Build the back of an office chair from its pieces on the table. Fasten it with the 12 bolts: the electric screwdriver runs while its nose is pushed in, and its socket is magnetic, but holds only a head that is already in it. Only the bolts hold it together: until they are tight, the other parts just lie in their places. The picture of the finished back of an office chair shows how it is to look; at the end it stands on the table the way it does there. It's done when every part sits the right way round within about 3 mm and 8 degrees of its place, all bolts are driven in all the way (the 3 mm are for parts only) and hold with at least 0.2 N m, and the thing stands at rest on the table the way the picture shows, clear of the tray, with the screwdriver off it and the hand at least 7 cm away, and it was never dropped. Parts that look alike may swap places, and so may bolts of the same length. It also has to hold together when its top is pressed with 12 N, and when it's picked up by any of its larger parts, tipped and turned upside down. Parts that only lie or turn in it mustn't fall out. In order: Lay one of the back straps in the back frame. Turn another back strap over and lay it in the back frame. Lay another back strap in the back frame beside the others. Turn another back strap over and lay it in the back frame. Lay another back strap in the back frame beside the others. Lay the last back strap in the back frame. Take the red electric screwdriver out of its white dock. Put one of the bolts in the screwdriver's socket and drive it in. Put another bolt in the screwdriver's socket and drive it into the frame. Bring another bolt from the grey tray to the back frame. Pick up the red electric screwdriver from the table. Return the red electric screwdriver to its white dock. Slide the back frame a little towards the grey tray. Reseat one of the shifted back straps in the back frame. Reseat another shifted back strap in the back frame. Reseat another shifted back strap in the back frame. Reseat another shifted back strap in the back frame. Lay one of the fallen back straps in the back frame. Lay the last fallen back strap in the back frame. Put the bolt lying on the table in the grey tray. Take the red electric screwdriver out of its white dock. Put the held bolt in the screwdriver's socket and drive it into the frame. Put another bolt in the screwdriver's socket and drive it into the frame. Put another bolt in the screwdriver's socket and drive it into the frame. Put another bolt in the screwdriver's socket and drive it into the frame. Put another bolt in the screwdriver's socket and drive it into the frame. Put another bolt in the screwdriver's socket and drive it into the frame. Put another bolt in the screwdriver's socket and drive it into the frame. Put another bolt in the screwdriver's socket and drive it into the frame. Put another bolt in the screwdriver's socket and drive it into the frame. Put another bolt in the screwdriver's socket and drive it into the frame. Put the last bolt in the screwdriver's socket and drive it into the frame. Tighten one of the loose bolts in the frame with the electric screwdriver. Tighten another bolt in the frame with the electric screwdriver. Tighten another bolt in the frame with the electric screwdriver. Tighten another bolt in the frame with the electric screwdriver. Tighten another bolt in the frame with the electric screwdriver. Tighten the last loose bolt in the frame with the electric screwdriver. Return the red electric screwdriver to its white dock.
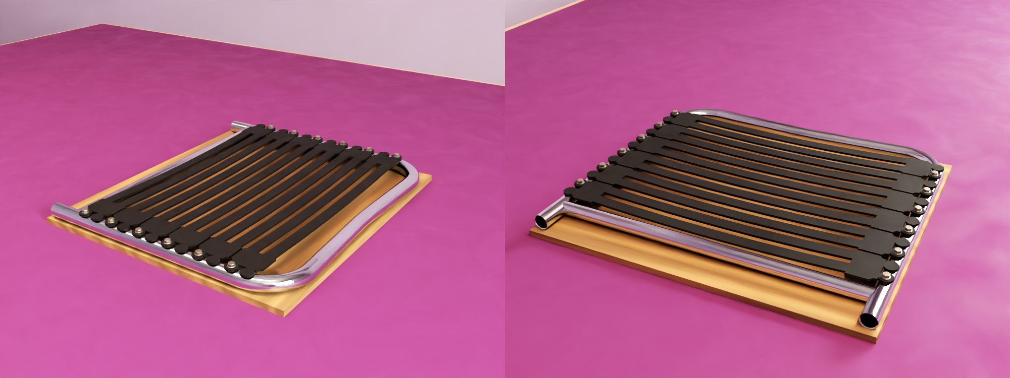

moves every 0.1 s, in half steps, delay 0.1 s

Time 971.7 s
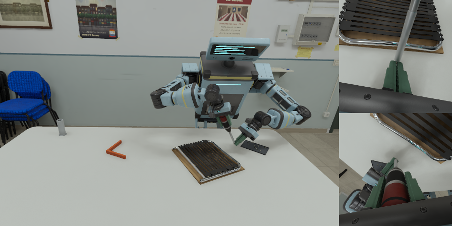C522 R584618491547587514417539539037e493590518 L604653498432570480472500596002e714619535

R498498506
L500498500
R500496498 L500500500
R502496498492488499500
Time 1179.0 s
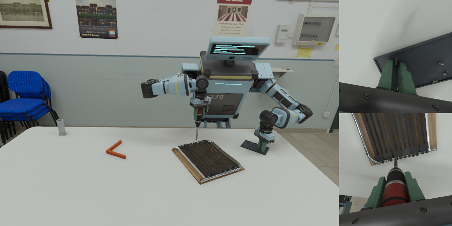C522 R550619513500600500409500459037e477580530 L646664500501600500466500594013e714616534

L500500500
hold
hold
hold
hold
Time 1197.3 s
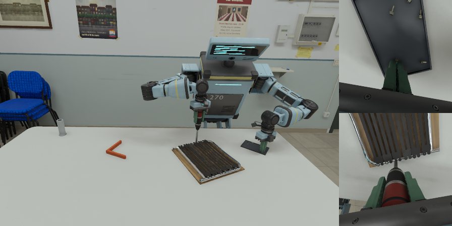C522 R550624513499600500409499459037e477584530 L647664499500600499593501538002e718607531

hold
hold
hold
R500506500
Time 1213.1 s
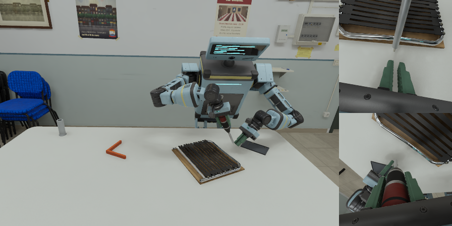C522 R582617488546588513415539534037e492588518 L608654500437575482473501596017e710630543

R476490426481472518500 L574506546514502447500
R475492416478464520500 L585506553515504437500
R475494410480460522500 L587506553515504437500
R475498408480460524500 L580508550515504443500
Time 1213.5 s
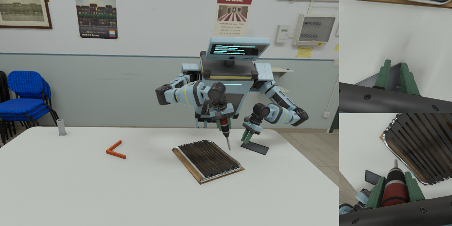C522 R577615471531595510405530508037e500583513 L624655510472596491475501597020e712623537

R475502408482460526500 L561508539513502457500e494474470
R475508410484460525500 L540508527508502471500e500470474
R477510418486462523500 L525506516505502484500
R482508429489468519500
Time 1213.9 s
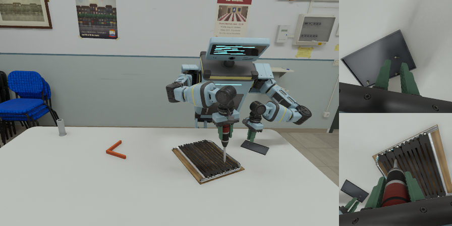C522 R572617451511599504404512475037e514577506 L636657518499600499477501597020e711617531

R486510449493478515500
R489508469495484510500
R493504485496490506500
hold
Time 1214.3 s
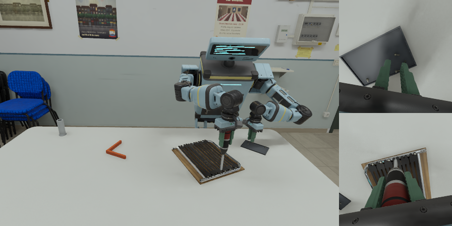C522 R570619441501600501409501460037e525574504 L637657518501600500477500597020e711617531

hold
R500498500
hold
hold
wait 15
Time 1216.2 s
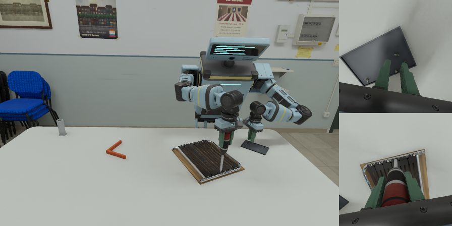C522 R569619441500600500409500459037e526574504 L637657518501600500477500597020e711617531

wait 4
L500502500500496500489e500492494
L500502500500486500500e503484490
L498502500500472500500e501486492
L496506502500456500500
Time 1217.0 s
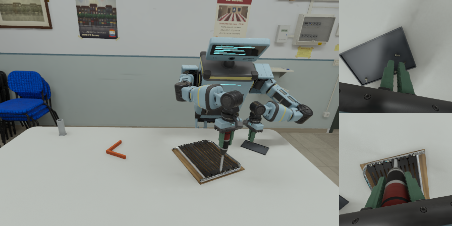C522 R569619441500600500409500459037e525575504 L636657518501600500470500595008e712615530

L496508504500442500500
L494510504500434500500e496502498
L494508504500432500500
L496508502500430500500e496508502
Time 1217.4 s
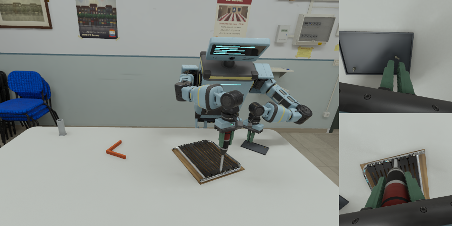C522 R569619441500600500409500459037e525574504 L635659519501600500431500573008e711616530

L496508504502430500500
L496508502500430500500e494512506
L496510500500432500500e498500500
L494510502500434500500
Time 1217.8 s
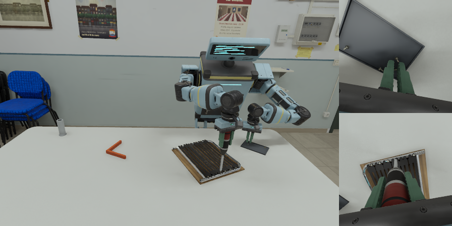C522 R569619441500600500409500459037e525574504 L634661520500600501404500527008e710618531

L496510502500442500500
L496510502500458500500
L496512500500474500500
L498510500500488500500
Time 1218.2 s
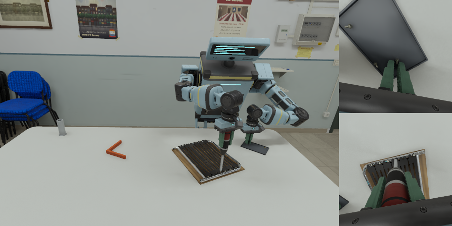C522 R569619441500600500409500459037e526574504 L633663520500600502401500489008e709621532

L500506500
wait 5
L500502500500500500497
hold
hold
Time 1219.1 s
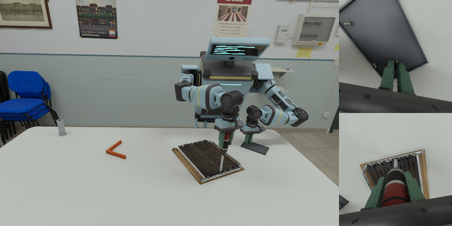C522 R569619441500600500409500459037e526574504 L633664520500600502401500486008e708622532

L500502500500502500497
hold
L498500500
L498500500500500500505
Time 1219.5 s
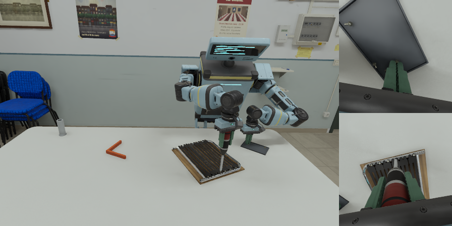C522 R569619441500600500409500459037e526574504 L633664520500600501401500486002e708622532

hold
hold
hold
hold
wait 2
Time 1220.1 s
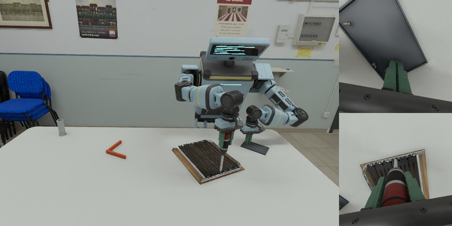C522 R569619441500600500409500459037e526574504 L633664520500600501401500486002e708622532

hold
hold
hold
Le499512508
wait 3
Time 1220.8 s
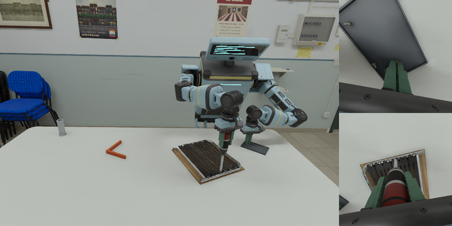C522 R569619441500600500409500459037e526574504 L633664520500600501401500486002e708623533

hold
hold
hold
hold
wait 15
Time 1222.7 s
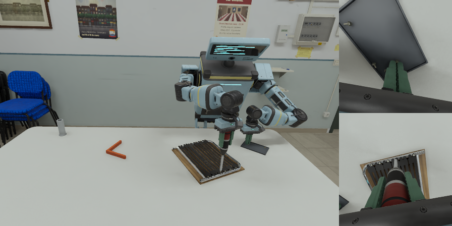C522 R569619441500600500409500459037e526574504 L633664520500600501401500486002e708623533

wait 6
R500498500
R500504498
R498508498
R496508498
R496504498
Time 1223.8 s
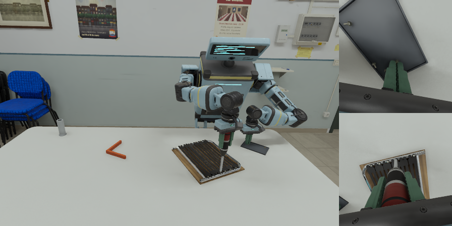C522 R569620440500600500409500459037e526575504 L633664520500600501401500486002e708623533

R498504500
hold
R500500502
hold
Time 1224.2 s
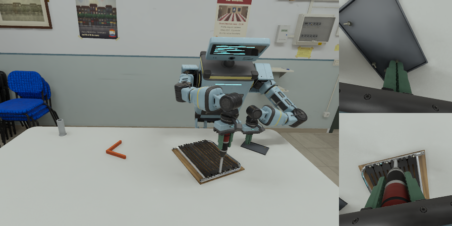C522 R569621440500600500409500459037e525575504 L633664520500600501401500486002e708623533

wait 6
R500498502
hold
R500498504
R502500504
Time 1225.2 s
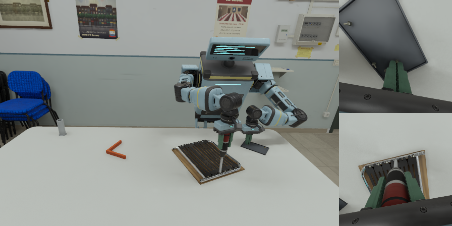C522 R569621440500600500409500459037e525576504 L633664520500600501401500486002e708623533

hold
R502500498
hold
R500498498
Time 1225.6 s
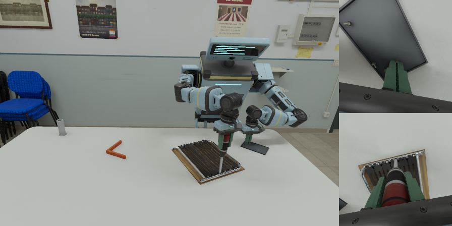C522 R569622440500600500409500459037e525576504 L633664520500600501401500486002e708623533

hold
hold
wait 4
R500498500
R502500500
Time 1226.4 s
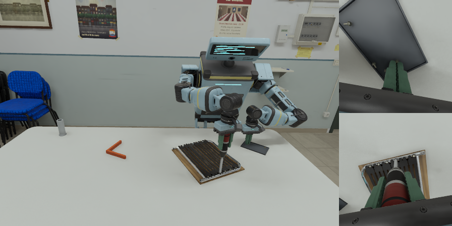C522 R569622440500600500409500459037e525576504 L633664520500600501401500486002e708623533

R502502502
hold
R500500500
R500500500
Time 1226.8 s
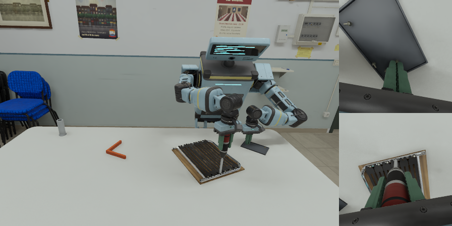C522 R569622440500600500409500459037e525576504 L633664520500600501401500486002e708623533

R500500500
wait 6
R498500500
hold
R498500502
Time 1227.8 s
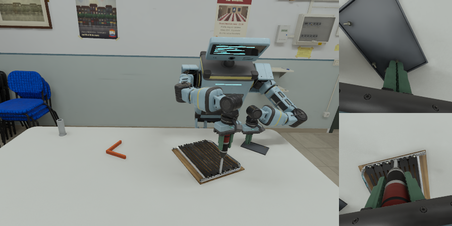C522 R569623440500600500409500459037e525576504 L633664520500600501401500486002e708623533

R498500502
hold
R496500500
R498498498
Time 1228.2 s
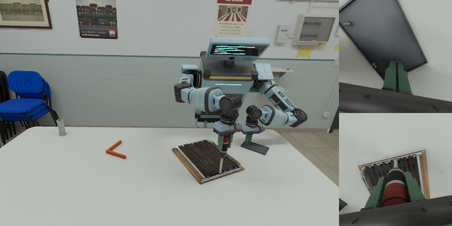C522 R569623440501600500409501459037e525576504 L633664520500600501401500486002e708623533

R500498498
R502498500
hold
hold
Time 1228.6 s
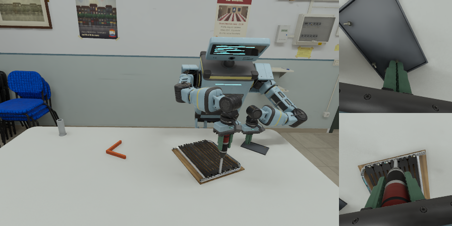C522 R569623440501600500409501459037e525576504 L633664520500600501401500486002e708623533

R500500498
hold
hold
hold
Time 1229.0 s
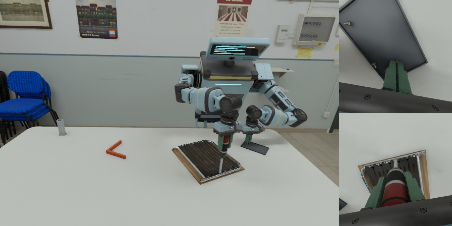C522 R569623440501600501409501459037e526576504 L633664520500600501401500486002e708623533

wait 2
R500500500
R500502500
R500506500
R500510500
R500508502
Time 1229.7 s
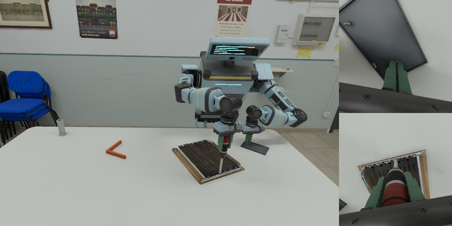C522 R569623440500600500409500459037e525576504 L633664520500600501401500486002e708623533

hold
hold
hold
R500508500
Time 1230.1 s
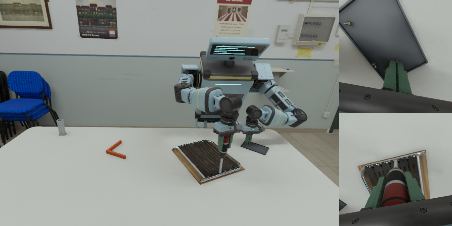C522 R569623440500600500409500459037e525576504 L633664520500600501401500486002e708623533

hold
R500508502
hold
R500508500
